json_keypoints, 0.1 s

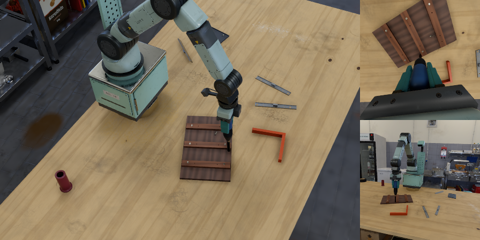R 461 -50 164, 0 0 -100, -15 99 0, 36. Camera 917 -1001 1465, -37 53 -77, 86 51 -6
{"arm": {"points": [461.3, -50.2, 283.7, 465.5, -77.6, 163.6, 457.2, -22.4, 163.7]}}

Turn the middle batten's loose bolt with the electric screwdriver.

{"arm": {"points": [461.2, -50.2, 280.7, 462.8, -59.9, 160.6, 459.8, -40.1, 160.7]}}
